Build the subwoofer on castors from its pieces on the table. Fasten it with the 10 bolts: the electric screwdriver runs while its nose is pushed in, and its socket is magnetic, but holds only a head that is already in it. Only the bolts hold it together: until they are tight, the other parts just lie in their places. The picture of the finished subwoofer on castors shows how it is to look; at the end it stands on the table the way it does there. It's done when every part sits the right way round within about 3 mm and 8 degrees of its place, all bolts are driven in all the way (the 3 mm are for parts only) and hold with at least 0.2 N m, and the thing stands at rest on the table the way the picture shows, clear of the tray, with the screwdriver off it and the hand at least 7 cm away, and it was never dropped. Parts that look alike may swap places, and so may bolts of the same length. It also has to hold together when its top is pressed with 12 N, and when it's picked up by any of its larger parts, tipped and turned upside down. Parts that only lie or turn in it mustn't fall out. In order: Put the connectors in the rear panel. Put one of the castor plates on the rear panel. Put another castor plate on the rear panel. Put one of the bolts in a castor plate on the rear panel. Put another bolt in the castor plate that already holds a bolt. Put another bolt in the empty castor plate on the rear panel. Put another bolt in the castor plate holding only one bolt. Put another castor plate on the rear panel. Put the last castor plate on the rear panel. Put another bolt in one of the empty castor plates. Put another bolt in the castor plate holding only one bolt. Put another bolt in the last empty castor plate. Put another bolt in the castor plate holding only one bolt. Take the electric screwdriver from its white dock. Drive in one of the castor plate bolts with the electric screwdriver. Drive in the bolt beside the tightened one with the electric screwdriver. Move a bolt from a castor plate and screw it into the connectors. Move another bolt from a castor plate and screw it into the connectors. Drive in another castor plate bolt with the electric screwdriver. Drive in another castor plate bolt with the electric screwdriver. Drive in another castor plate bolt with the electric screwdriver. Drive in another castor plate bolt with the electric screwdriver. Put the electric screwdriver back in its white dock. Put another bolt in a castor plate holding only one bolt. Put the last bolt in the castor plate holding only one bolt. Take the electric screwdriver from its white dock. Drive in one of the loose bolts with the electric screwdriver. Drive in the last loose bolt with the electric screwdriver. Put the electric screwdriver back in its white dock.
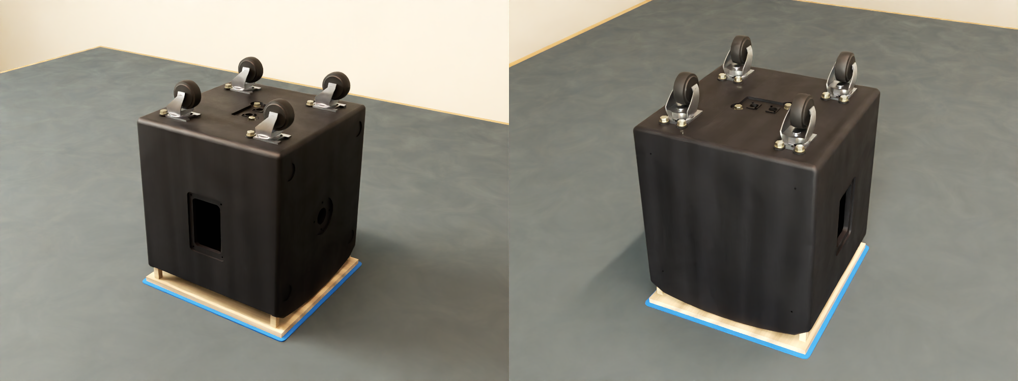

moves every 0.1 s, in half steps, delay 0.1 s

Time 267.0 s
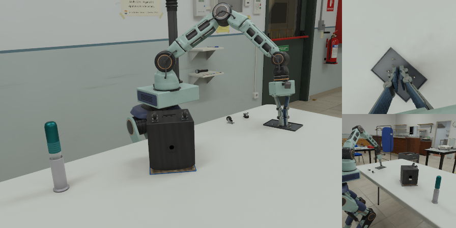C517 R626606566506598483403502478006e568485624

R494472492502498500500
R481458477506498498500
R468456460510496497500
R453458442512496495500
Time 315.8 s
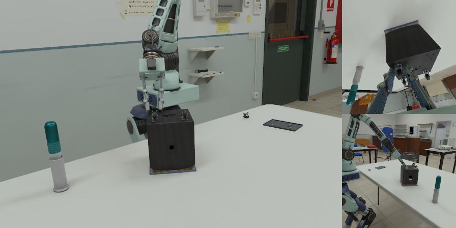C517 R486563498502576436600502505030e509452606

hold
hold
hold
hold
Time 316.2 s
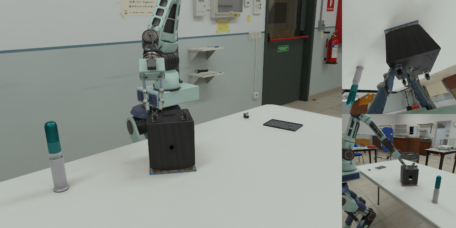C517 R486563498502576436600502505030e509452606

R500492504
R501480512
R501460518498500498500
R501442520496502494500
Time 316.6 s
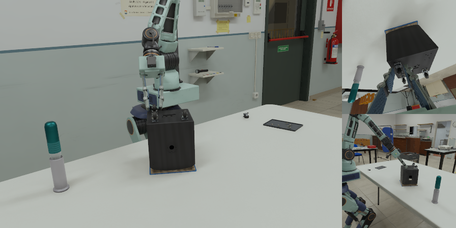C517 R486558500502576435600501505030e506450612

R514438507493508488500
R543446488491512482500
R569458472489516479510
R578470468489518477500
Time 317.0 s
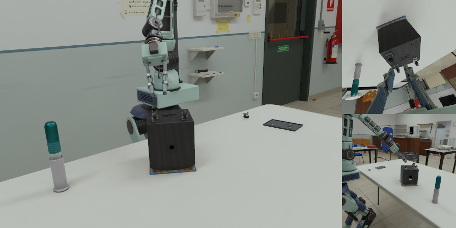C517 R495547498505571430599489496033e499448621

R585474470489518475500
R585478474491518474500
R575480480493516476500
R567484487493514480500
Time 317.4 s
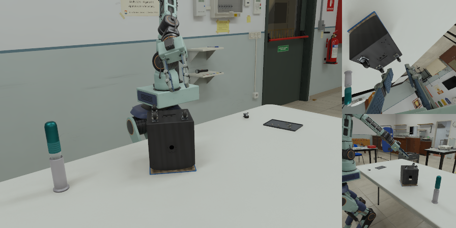C517 R513542492508565425594470484040e503448620

R556488489495512482500e498500496
R554490493497512480500e490500495
R554490497497516478500
R556494503497516478500
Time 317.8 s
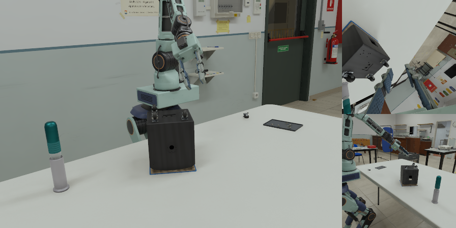C517 R524540491509562422587457475040e503448619

R564500507499518474500
R567504509501520472500
R569506516503520472500
R567510525505520472500
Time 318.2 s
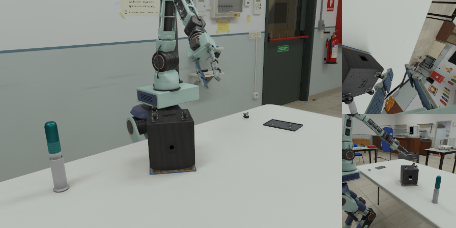C517 R539540493509561421572441463040e506449619

R566514531509522472500
R564518535511522473500
R564522541511520475500
R562524543513520475500
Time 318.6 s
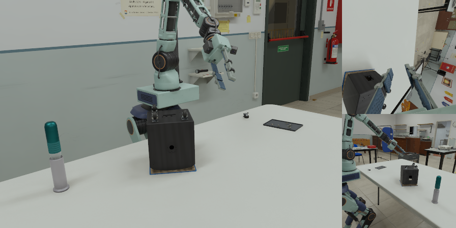C517 R553544501509564424551431448040e509449619

R557526547515522477500
R553528553517522479500
R551528559519520479500
R551528563519520481500
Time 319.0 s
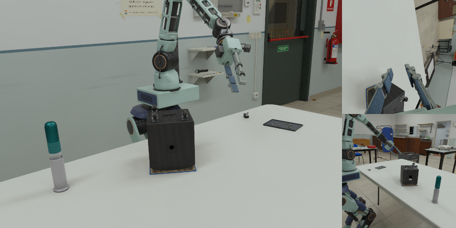C517 R565550513508572431529432433040e512450619

R550528568519520483500
R550528572521520485500
R544528574521518487500
R540532576521518487500
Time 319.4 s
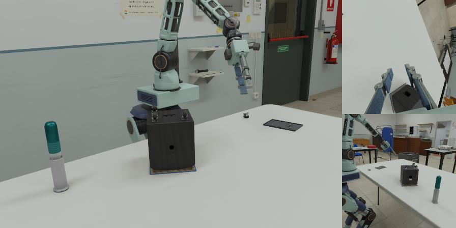C517 R574555526507579440513439422040e514450620

R536532578523518489500
R532528578526516491500
R532526582526516493500
R530524585526516493500
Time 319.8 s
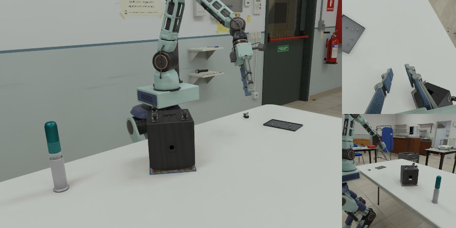C517 R582562546506589455495455411040e517451621

R527522587524516495500
R523520589524514497500
R523520593524514497500
R523522593524514497500
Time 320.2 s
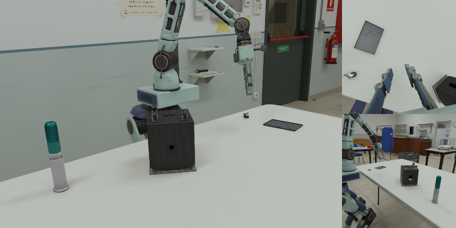C517 R587567563505595469485470406040e518451622

R521520591524512499500
R519518591524512501500
R519516587524512501500
R516514583524510503500
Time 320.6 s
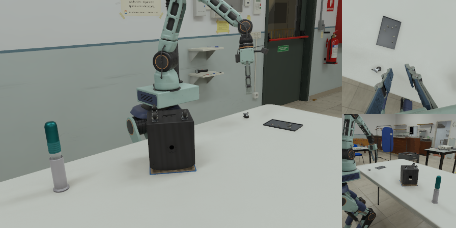C517 R591571584503599485475486404040e520451623

R514512575520510503500
R513510563518508503500
R511508552514504501500
R508506540510504499500
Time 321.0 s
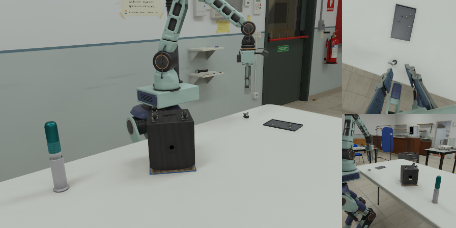C517 R594574600500600500469500405040e524452623

R503504524504502500500
hold
hold
hold
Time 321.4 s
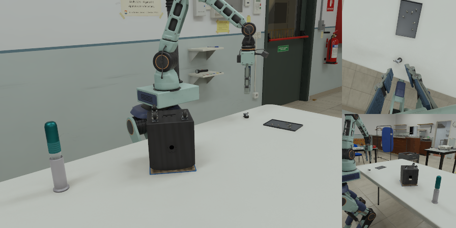C517 R595574604500600501468501405040e525453623

hold
hold
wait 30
R500496498502494500497
R500490496504482498500
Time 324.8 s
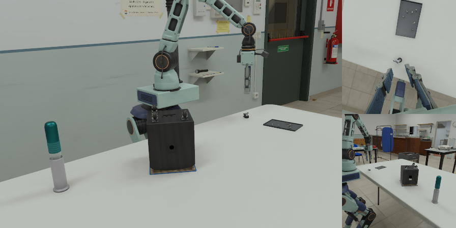C517 R595574603500600502469502405040e525453623

R500484494506470496500
R500482494506464494500
R500484494506462494500
R500494492506462494500
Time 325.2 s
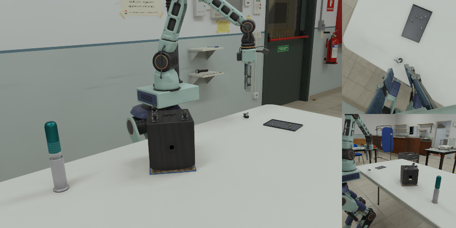C517 R595571602503600506491506401037e522452622

R502504492508464494500
R500512492508464494500
R500514494506462494500
R498514496506462494500
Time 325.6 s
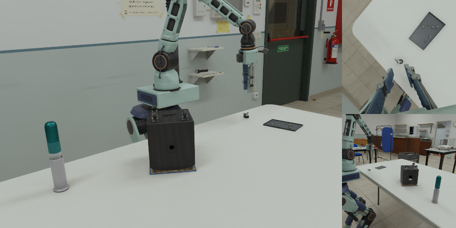C517 R595572601505599512520511403037e521452619

R500514498506464494500
R500514498506464494500
R500514498506462494500
R500514498508462494500
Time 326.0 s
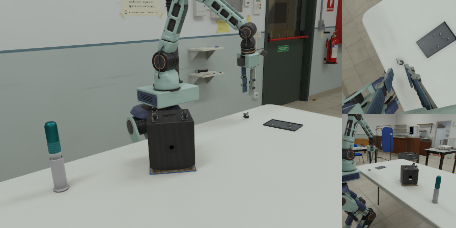C517 R595575601506598519550514415037e523454614

R500512496508464496500
R502512496506462496500
R502512498506462494500
R500514498508464494500
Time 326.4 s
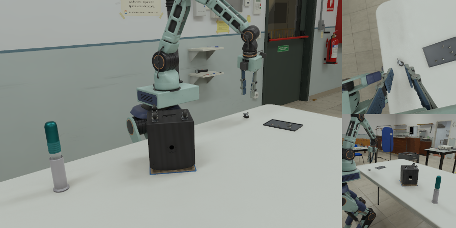C517 R595578600503597525573515433037e526456609

R500514498508464494500
R502514498506464494500
R500514498506464494500
R500514498506462494500
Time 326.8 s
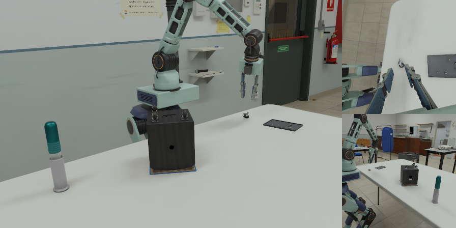C517 R595581600500595530587515453037e528458605

R500514498506462494500
R502514498506464494500
R504514498508464494500
R502514498508464494500
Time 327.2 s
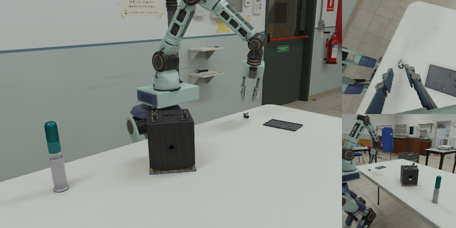C517 R595584600495594534597512481037e531462599

R502514498506464494500
R500516500506462494500
R502518500506462494500
R502518498506464494500
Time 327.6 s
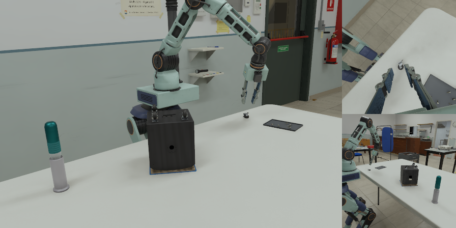C517 R596588600489592537599507513037e535468592

R502520500506464494500
R500526500506468494500
R500530500504476496500
R498532502502488498500
